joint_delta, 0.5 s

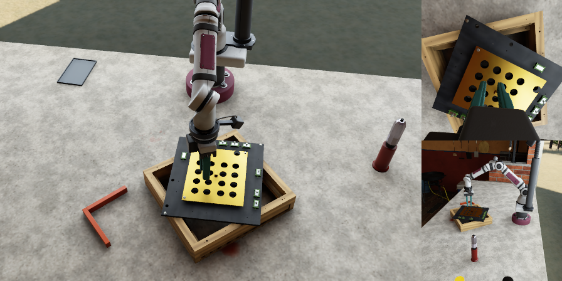R joints -7 43 78 -20 70 55, 474 57 129, -2 -1 -100, -92 -39 2, 20. Camera 1135 170 966, -67 -10 -73, -15 99 0

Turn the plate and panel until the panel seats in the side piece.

R482467548504480182500
